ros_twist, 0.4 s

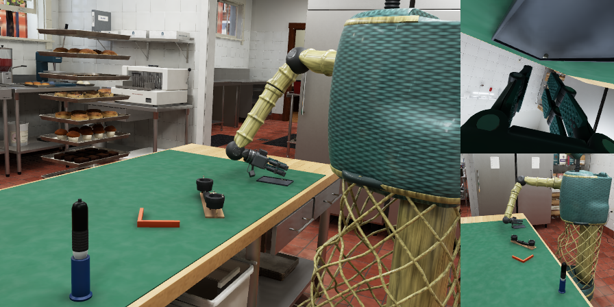R 594 -354 58, -69 -65 -34, 69 -73 0, 30. Base. Camera -456 1397 523, 60 -78 -20, -78 -62 5

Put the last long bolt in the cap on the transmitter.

twist: {linear: {x: -0.001, y: -0.001, z: -0.023}, angular: {x: 0.00, y: 0.00, z: -0.03}}
gripper: {position: 0.018}
cmd_vel: {linear: {x: 0.000, y: 0.000}, angular: {z: 0.000}}
